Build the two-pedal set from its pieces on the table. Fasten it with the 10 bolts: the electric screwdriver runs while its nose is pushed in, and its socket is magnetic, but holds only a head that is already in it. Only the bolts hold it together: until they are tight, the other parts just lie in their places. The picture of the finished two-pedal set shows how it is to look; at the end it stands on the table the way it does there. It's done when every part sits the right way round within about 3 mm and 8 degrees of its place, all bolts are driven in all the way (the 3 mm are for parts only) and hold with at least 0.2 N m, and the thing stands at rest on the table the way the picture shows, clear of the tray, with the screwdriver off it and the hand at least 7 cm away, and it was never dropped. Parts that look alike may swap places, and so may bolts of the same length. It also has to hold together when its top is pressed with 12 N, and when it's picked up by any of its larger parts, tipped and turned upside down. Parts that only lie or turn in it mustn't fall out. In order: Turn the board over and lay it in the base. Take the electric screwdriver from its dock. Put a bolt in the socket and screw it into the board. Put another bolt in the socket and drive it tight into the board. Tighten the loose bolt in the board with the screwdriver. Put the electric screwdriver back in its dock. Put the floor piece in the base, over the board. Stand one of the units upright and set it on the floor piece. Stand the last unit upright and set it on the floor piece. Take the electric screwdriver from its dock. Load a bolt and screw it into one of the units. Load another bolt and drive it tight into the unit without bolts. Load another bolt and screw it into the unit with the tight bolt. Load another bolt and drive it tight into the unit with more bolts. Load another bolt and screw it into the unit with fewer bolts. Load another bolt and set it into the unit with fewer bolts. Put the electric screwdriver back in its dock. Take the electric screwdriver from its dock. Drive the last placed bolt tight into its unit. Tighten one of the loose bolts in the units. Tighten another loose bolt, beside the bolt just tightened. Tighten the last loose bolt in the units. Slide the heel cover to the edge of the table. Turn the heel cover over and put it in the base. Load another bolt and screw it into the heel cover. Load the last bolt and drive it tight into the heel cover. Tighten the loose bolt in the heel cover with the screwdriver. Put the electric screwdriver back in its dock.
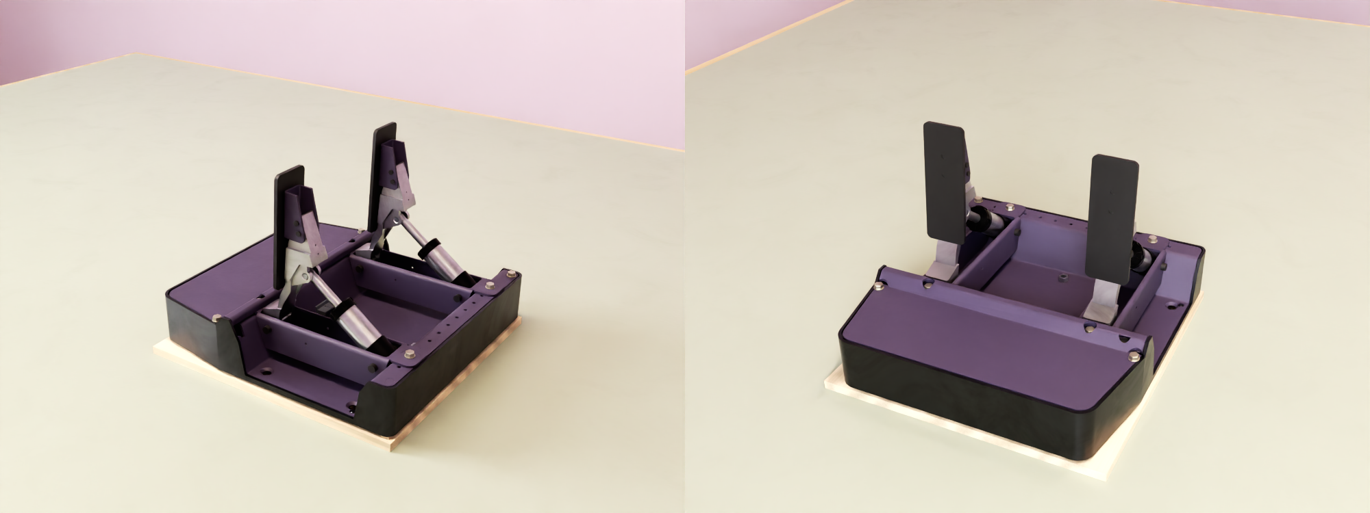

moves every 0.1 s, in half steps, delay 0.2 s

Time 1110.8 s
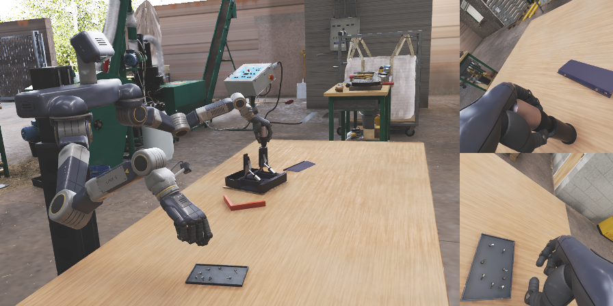C514 R472620502499600500580501440009t518529606i518565608m506543574r490540566l479539559e385604538 L534615777502600503412503452028t516474624i523431625m506432624r490457556l479458551e435587759

hold
Lt502482495
hold
hold
hold
Lt501482495
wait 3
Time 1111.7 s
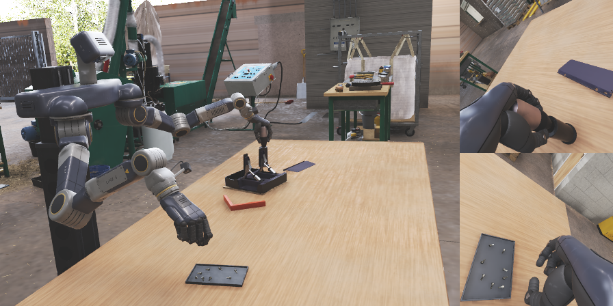C514 R472620502499600500580501440009t518529606i518565608m506543574r490540566l479539559e385604538 L534615777502600503412503452027t516474624i523431625m506432624r490457556l479458551e435587759

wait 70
Lt501482495
hold
hold
hold
hold
hold
hold
hold
hold
hold
hold
hold
hold
hold
hold
hold
hold
hold
hold
hold
hold
hold
hold
Lt502482495
hold
hold
hold
hold
hold
hold
hold
hold
hold
hold
hold
hold
Rt500501500i500499500
R499500502500498500500 L498490499
R499502504500494500500i500498500 L498472499
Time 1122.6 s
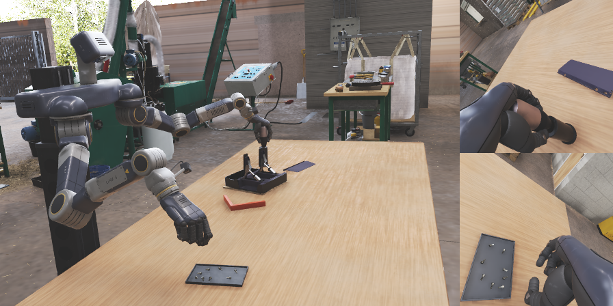C514 R472620502499600500580501440009t518529606i518565608m506543574r490540566l479539559e385604538 L534615777502600503412503452027t516474624i523431625m506432624r490457556l479458551e435587759

R501506504503490499500t500502500i500498499 L500446500m500507497
R501508504503486499500t500504499i501495498m500500498r500500498l500500498 L498422499
R501510504503484499500t500507497i501493497m500500497r500500497 L498414499e514450507
R501510504504486499500t501509496i502491496m500500497l501500497 L499418497
R501510504504486499500m500500497r500500497l501501497 L496422492
